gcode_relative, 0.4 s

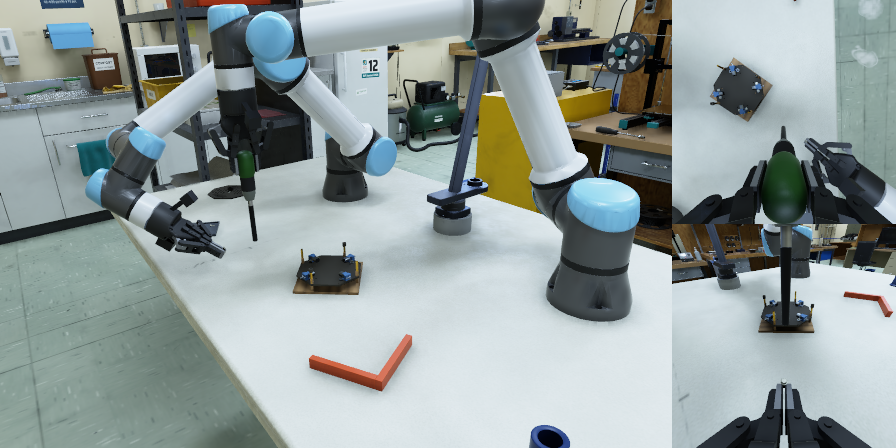R 608 -144 830, -65 52 -55, 63 78 -1, 2. L 534 -80 1032, 0 0 -100, 100 -9 0, 36. Camera 917 860 1295, -50 -78 -38, -83 55 -5

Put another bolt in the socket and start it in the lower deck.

T1 G91 G1 X-41.1 Y35.0 Z-2.6 A0.2 B0.0 C-0.2 S0.0
T2 G91 G1 X0.0 Y0.0 Z0.0 A0.0 B0.0 C0.0 S26.4
